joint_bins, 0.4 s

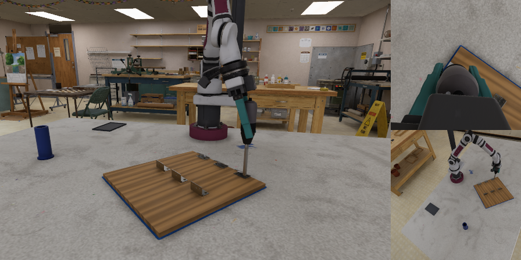R joints -13 31 99 11 52 -98, 417 169 141, 6 32 -95, 99 -17 0, 38. Camera 1015 151 295, -95 -20 -26, -21 98 2

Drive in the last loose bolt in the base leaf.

129 131 128 131 125 126 89
